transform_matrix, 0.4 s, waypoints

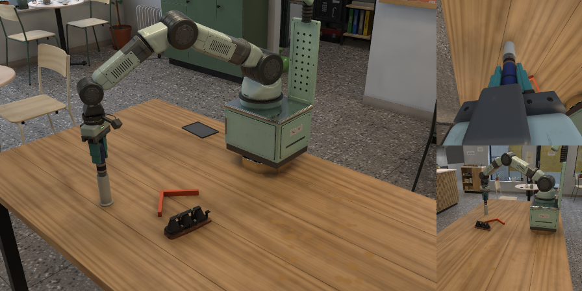R 583 -221 175, 0 1 -100, -89 -45 0, 31. Camera 1294 986 883, -65 -62 -45, -69 73 -1
matrix: 0.450 -0.893 0.000 0.583 -0.893 -0.450 0.009 -0.221 -0.009 -0.004 -1.000 0.175; gripper: 0.031

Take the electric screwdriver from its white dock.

matrix: 0.450 -0.893 -0.007 0.583 -0.893 -0.450 0.006 -0.221 -0.009 0.003 -1.000 0.189; gripper: 0.000
